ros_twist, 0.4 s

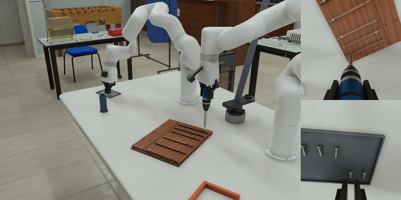R 438 -674 46, 23 9 -97, -39 92 0, 10. L 234 47 219, 1 -1 -100, 0 -100 1, 37. Camera 1018 978 688, -44 -81 -39, -88 48 -3

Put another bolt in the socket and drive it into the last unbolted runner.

right_twist: {linear: {x: 0.000, y: 0.000, z: 0.000}, angular: {x: 0.00, y: 0.00, z: 0.00}}
right_gripper: {position: 0.010}
left_twist: {linear: {x: 0.002, y: 0.001, z: -0.016}, angular: {x: 0.00, y: 0.00, z: 0.00}}
left_gripper: {position: 0.027}
